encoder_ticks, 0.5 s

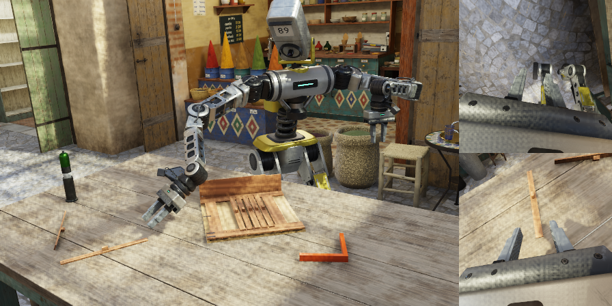R joints 63 69 -90 53 -146 58 101, 416 -760 65, 6 -82 -57, -100 -8 0, 50. L joints 67 56 -66 131 83 -101 -120, 332 199 152, 1 0 -100, -18 -98 0, 32. Torso joints 374. Base. Camera 1699 -974 677, -89 35 -30, 38 92 -6
2762,2831,1022,2654,392,2710,3202,50,2806,2690,1302,3536,2993,895,686,32,374,0,0,2048

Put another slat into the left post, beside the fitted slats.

2715,2727,1027,2430,434,2590,3154,52,2806,2690,1302,3536,2993,895,686,32,374,0,0,2048
